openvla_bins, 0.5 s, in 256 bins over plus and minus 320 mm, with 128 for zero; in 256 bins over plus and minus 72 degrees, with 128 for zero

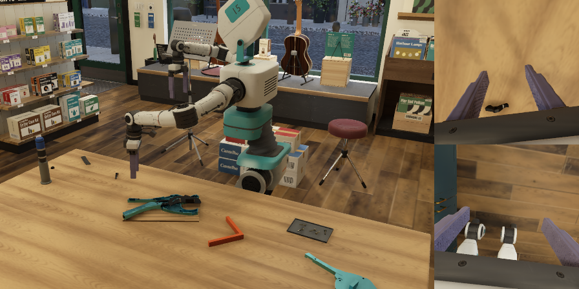R -211 -285 2323, -1 93 37, 45 -33 83, 128. L -372 125 1891, -6 93 37, 3 37 -93, 65. Base. Camera 868, 1 -93 -37

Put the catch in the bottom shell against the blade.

128 128 128 128 128 128 255 128 128 128 128 128 128 129 159 128 128
